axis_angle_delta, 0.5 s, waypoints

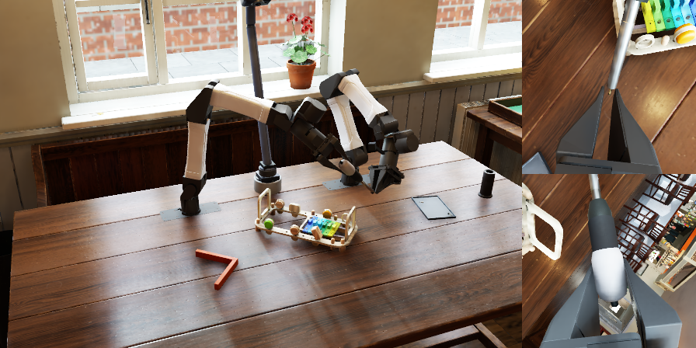R 346 123 218, 74 49 -46, -3 71 71, 34. L 324 241 108, 54 -47 -70, -82 -46 -32, 13. Camera 1708 -642 952, -84 30 -44, 34 94 -1

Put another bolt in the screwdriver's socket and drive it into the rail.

right rotation: 0.00 -0.05 -1.00 0.1; gripper: 2.4
left position: -0.5 0.8 0.6; rotation: 0.96 0.20 0.18 0.6; gripper: 0.9
